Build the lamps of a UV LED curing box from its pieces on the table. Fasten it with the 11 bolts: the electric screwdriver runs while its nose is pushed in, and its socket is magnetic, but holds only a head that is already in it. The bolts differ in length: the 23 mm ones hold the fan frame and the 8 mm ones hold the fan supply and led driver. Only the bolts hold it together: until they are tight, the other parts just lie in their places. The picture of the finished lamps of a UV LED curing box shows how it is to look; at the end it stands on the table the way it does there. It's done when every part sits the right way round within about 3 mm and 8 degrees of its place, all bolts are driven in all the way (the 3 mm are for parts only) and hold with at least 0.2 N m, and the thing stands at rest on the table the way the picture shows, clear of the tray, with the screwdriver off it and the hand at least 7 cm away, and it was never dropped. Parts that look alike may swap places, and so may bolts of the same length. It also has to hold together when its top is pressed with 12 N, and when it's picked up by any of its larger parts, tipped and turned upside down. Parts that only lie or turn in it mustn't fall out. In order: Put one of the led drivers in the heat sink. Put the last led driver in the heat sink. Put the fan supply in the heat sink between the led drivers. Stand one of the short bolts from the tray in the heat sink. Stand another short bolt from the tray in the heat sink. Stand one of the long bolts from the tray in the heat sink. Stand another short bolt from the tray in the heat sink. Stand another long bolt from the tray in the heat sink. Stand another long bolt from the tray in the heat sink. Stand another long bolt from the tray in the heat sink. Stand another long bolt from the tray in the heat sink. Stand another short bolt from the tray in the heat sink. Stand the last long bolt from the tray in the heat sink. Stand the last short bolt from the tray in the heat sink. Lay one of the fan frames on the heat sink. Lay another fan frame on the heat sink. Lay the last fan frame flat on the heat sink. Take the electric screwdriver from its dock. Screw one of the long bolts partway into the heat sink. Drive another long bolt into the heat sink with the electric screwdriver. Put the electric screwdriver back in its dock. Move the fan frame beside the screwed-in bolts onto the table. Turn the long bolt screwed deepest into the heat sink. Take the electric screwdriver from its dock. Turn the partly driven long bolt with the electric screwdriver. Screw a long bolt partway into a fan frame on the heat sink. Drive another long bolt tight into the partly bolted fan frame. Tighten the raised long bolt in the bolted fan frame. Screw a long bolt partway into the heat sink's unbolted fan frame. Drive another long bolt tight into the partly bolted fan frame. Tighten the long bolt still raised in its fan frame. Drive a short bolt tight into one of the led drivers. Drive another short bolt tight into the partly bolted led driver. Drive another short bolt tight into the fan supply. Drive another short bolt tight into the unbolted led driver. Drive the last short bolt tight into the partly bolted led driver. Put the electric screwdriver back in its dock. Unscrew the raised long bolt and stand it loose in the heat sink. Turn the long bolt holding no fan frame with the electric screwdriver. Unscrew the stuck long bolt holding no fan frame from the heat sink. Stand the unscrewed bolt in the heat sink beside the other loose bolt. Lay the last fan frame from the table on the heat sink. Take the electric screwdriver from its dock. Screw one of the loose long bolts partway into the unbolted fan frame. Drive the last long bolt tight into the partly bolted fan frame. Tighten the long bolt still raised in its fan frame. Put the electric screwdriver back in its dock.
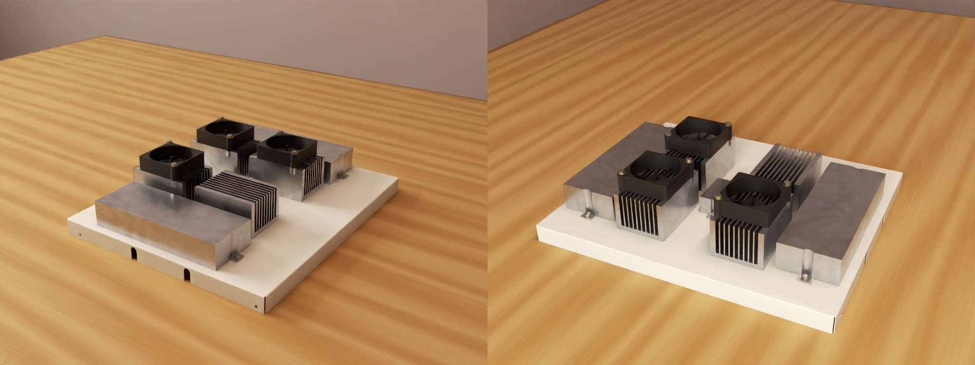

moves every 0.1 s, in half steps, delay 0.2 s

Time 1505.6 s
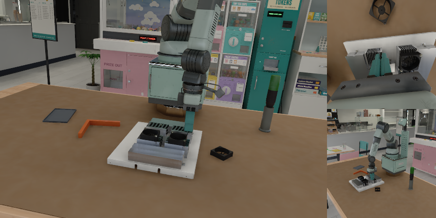C519 R526588457500600500487500401006e538454486

R500500500500466500500
R500500500500456500500
R500500500500452500500
R500500500500454500500
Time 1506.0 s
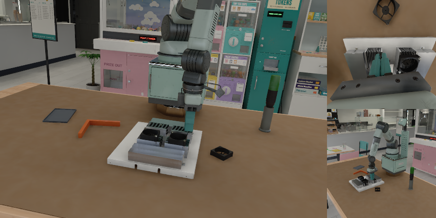C519 R526588457500600500505500400006e536453486

R502500499502460499500
R502500499502472499500
R502500499500484500500
hold
